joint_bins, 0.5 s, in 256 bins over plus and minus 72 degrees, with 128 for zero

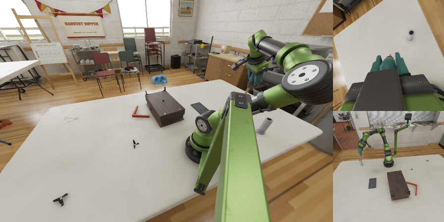R joints 31 -41 -47 115 -84 90 53, -172 -312 330, -34 -44 -83, -54 82 -21, 39. Camera 16 421 561, 33 -73 -60, -91 -41 0

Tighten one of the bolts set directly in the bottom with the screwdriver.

123 130 159 140 131 135 150 77
